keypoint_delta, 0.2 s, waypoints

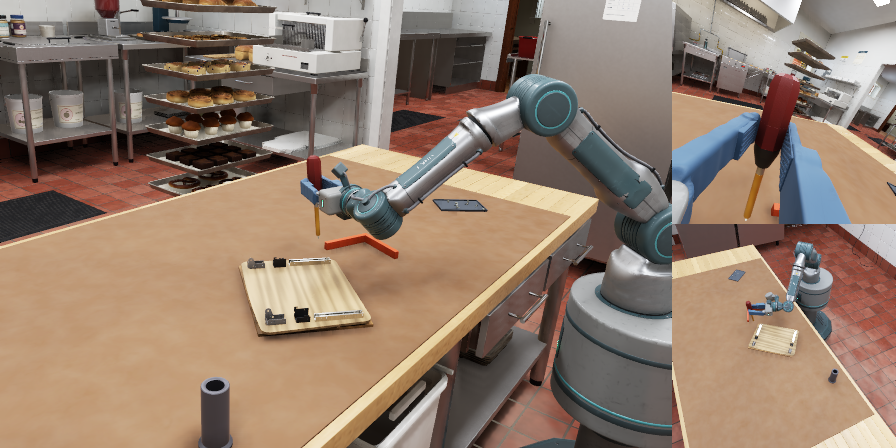R -8 420 1339, -48 4 88, 88 -8 48, 30. Base. Camera 609, 2 36 93, 100 -7 0

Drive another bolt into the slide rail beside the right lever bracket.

R491506470494482489438488466
